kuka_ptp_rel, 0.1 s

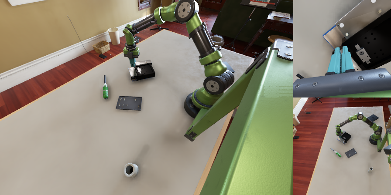R joints 13 47 25 76 -41 72 -125, 520 18 68, 2 -1 -100, -86 -51 -1, 6. Camera 28 444 537, 38 -45 -81, -76 -65 0

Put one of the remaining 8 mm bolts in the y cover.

PTP_REL {A1 0.06, A2 -0.04, A3 0.01, A4 0.12, A5 0.02, A6 -0.09, A7 0.02}
GRIP(0.2)
